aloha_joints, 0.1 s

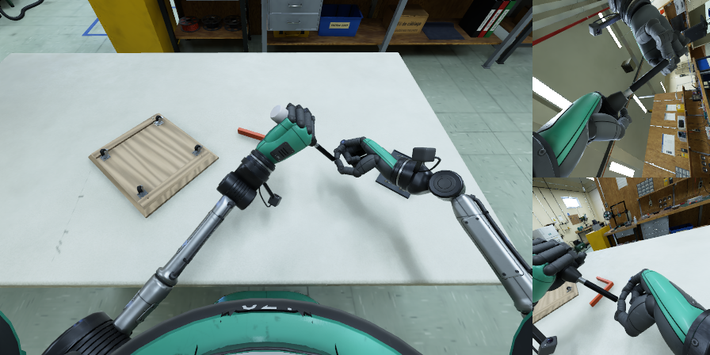R joints -11 38 0 116 80 -38 16, 440 -161 124, 8 83 -55, 100 -5 8, 0, tips 18 41 105, 19 54 107, 7 44 65, -10 42 58, -21 41 53. L joints 7 9 -35 102 -20 19 -32, 500 -76 231, 97 -23 8, 23 79 -57, 0, tips 35 -64 102, 20 -37 68, 6 -36 68, -9 -32 63, -22 -31 61. Torso joints 281. Base. Head 0 52. Camera 111 0 562, 54 0 -84, 0 -100 0
[0.114, 0.153, -0.606, 1.781, -0.357, 0.323, -0.560, 0.00, 0.035, -0.064, 0.102, 0.020, -0.037, 0.068, 0.006, -0.036, 0.068, -0.009, -0.032, 0.063, -0.022, -0.031, 0.061, -0.196, 0.655, -0.006, 2.020, 1.388, -0.671, 0.286, 0.00, 0.018, 0.041, 0.105, 0.019, 0.054, 0.107, 0.007, 0.044, 0.065, -0.010, 0.042, 0.058, -0.021, 0.041, 0.053, 0.281, 0.000, 0.000, 0.000, 0.001, 0.908]

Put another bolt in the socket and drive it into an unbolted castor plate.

[0.110, 0.147, -0.604, 1.782, -0.357, 0.321, -0.563, 0.00, 0.035, -0.066, 0.102, 0.020, -0.046, 0.057, 0.005, -0.045, 0.061, -0.011, -0.041, 0.054, -0.022, -0.039, 0.049, -0.196, 0.655, -0.007, 2.021, 1.385, -0.670, 0.288, 0.00, 0.019, 0.042, 0.104, 0.019, 0.053, 0.106, 0.007, 0.044, 0.067, -0.010, 0.041, 0.059, -0.021, 0.040, 0.054, 0.281, 0.000, 0.000, 0.000, 0.003, 0.908]
